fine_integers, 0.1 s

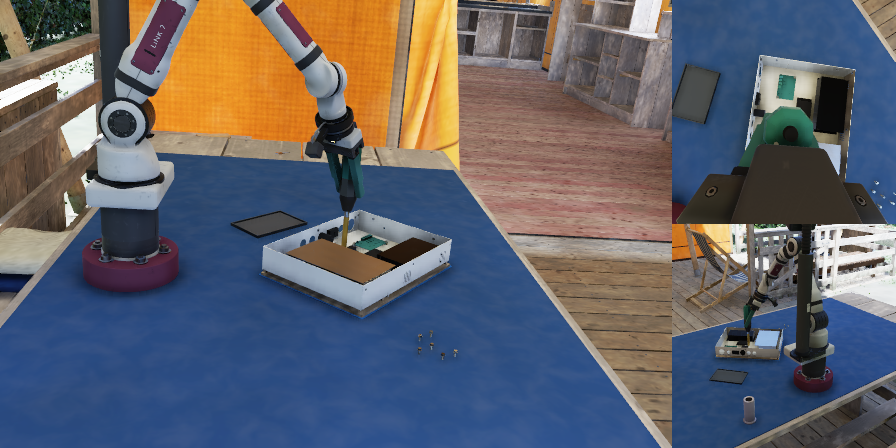R 402 90 159, 27 34 -90, 79 -61 0, 34. Camera 283 -1167 557, 7 93 -35, 100 -5 8
40154,9039,15861,-25897,-12741,-5954,3402

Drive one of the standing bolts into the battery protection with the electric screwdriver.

40157,9036,16034,-25897,-12750,-5960,26
